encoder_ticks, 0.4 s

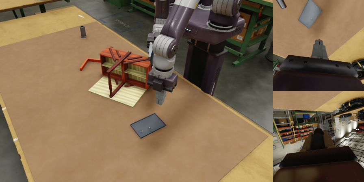R joints -43 24 53 109 1 -77 0, 392 115 306, 70 64 -32, -67 74 0, 34. L joints 13 41 24 74 0 41 11, 516 298 253, 0 0 -100, -42 91 0, 2. Torso joints 838. Base. Camera 944 729 802, -45 -62 -64, -80 59 0
1559,2317,2648,3286,2054,1176,2049,34,2200,2510,2319,2895,2047,2510,2178,2,838,0,0,2048

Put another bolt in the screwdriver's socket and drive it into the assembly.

1507,2417,2676,3156,2045,1055,2051,0,2209,2461,2307,2917,2048,2549,2416,0,838,0,0,2048
